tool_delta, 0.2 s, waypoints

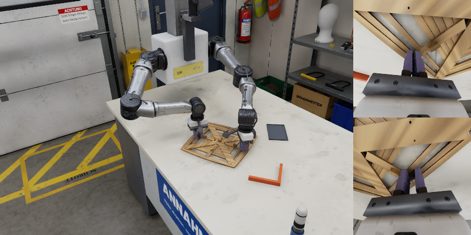R 59 869 1288, 0 100 1, -96 0 -27, 16. L 277 868 1155, -1 100 0, -7 0 100, 5. Base. Camera 896, -3 51 86, 100 6 0

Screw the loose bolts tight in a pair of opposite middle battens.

R500500500 L500500500500499558501
